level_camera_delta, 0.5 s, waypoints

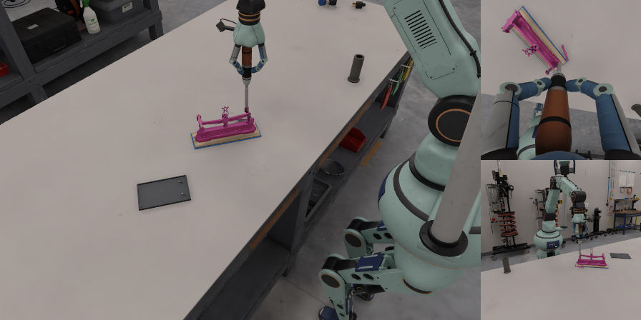R 21 608 963, -1 100 -1, 81 1 58, 22, tips 0 -25 144, 15 7 142, -15 7 142. Base. Camera 836, 0 73 69, 100 1 0

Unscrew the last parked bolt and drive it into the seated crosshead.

R496499502500397500485t499528485i482484486m520482483 B500500500
